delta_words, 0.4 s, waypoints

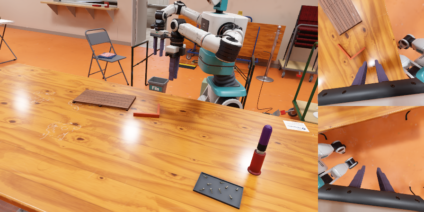R 20 393 1643, 1 100 0, -75 0 66, 44. L 101 391 1150, -1 100 0, 52 0 86, 30. Base. Camera 570, 3 44 90, 100 -7 0

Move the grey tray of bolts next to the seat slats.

R right 2 up 1 away 5 tipaway 0 L left 3 away 4 tipaway 0 B500500619
